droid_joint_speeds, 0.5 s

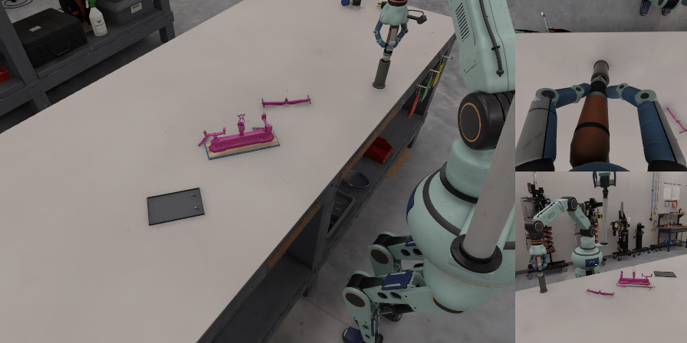R joints 49 42 73 5 59 -111, 373 -468 162, -4 -3 -100, 50 86 -4, 22, tips 0 -25 144, 14 7 142, -14 7 142. Torso joints 253. Base. Camera -13 787 836, 42 -55 -73, -80 -60 -1

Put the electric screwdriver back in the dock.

[0.00, 0.01, 0.01, 0.00, -0.01, 0.00, 0.95, 0.000, 0.000, 0.000, 0.000, 0.000, 0.000, 0.000, 0.000, 0.000, 0.000, 0.000, 0.000, 0.000]
